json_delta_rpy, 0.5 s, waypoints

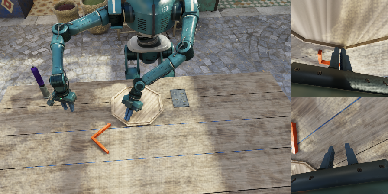R 487 -493 112, 0 0 -100, -35 -94 0, 30. L 524 -183 39, 40 -36 -84, 69 73 2, 6. Base. Camera 1289 -153 1064, -66 6 -75, 9 100 0

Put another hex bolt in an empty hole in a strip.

{"left": {"position": {"x": 0.1, "y": 0.2, "z": -4.5}, "grip": 0.00}, "base": {"forward": 0.0, "left": 0.2, "turn_left": 0.0}}
